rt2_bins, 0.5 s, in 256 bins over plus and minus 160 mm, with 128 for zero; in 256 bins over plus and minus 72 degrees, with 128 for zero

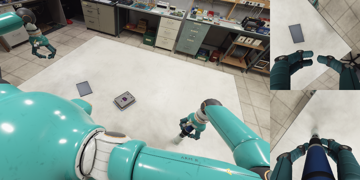R 337 -506 926, 2 1 -100, 71 71 3, 27, tips 0 -23 145, 12 21 146, -12 21 146. L 378 419 1052, -1 1 -100, -64 77 1, 9, tips 0 14 129, 12 -12 130, -12 -12 130. Base. Camera -33 -307 1530, 64 20 -74, 38 -92 8

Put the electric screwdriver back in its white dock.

0 128 128 116 128 128 128 231 128 125 130 128 129 129 128 129 129 128 128 128 128 128 128 237 128 128 128 128 128 128 128 128 128 128 128 128
